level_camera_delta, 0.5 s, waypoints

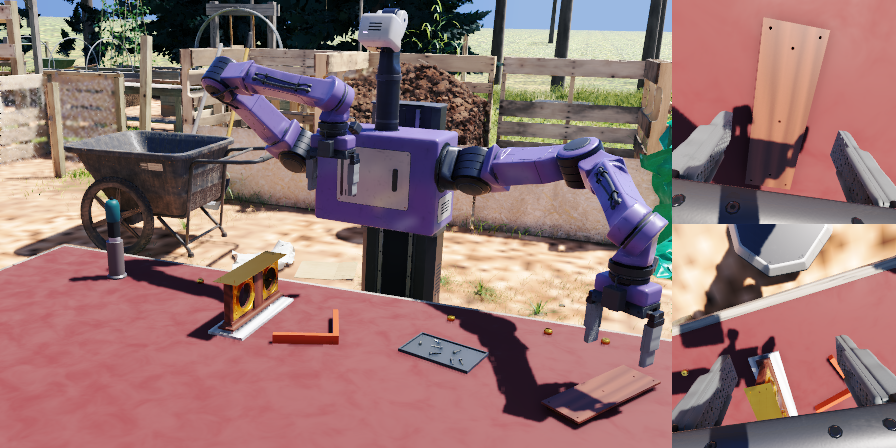R -2 341 1513, 0 100 0, 89 0 -45, 94. L 494 499 1031, 0 100 0, 56 0 -83, 94. Base. Camera 593, 1 27 96, 100 -2 0

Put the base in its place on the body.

R500500500 L481573490500499500500 B500500500
